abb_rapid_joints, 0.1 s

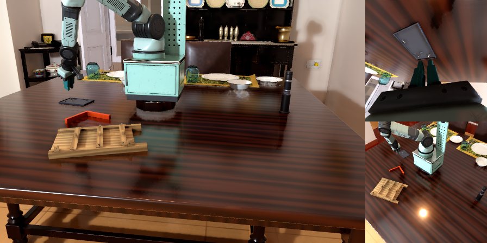R joints 28 57 -41 129 20 2 39, 62 -419 98, -43 -33 -84, 86 -42 -27, 12. Camera 1436 313 429, -94 -12 -33, -13 99 1
MoveAbsJ [28.3,56.7,-40.6,129.1,20.2,1.5,38.6], vmax, fine, tool0;
g_MoveTo 11.9;

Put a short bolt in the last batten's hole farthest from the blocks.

MoveAbsJ [33.9,62.1,-39.4,128.0,28.7,-5.7,46.8], vmax, fine, tool0;
